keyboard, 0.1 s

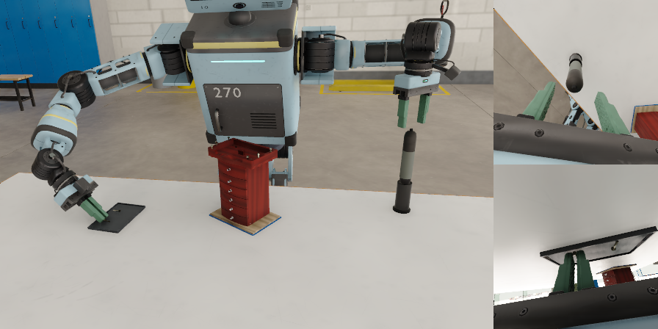R -432 557 992, 68 70 -22, 31 0 95, 6. L 418 313 1008, 0 100 0, -88 0 -48, 62. Base. Camera 575, -1 38 92, 100 4 0

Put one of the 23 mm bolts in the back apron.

R> x6
